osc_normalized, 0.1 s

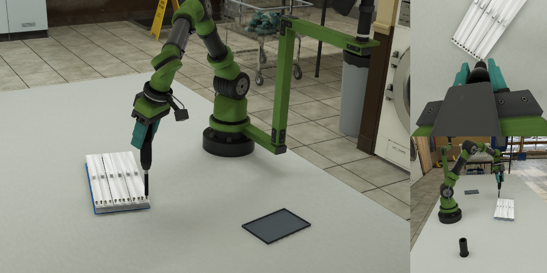R 406 228 954, 16 -28 -95, -87 -50 0, 37. Camera 950 1445 1538, -47 -79 -40, -87 50 3

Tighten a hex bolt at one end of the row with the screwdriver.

[0.000, 0.000, -0.006, 0.000, 0.000, 0.000, 1.00]
